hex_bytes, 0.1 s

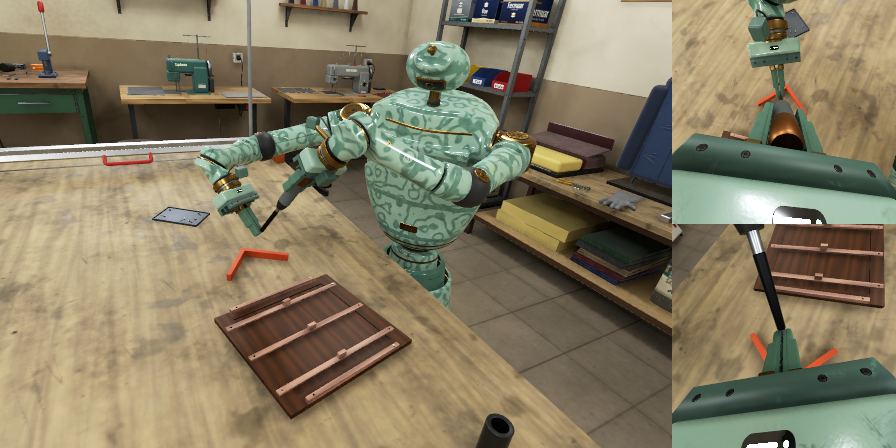R -165 490 903, 61 69 -39, -47 -8 -88, 1. L -69 347 866, -61 72 35, 69 26 68, 30. Base. Camera 598, 4 45 89, 100 -8 0

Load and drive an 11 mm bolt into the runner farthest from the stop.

800800800800800800E3A800800800800800800FF3800800800
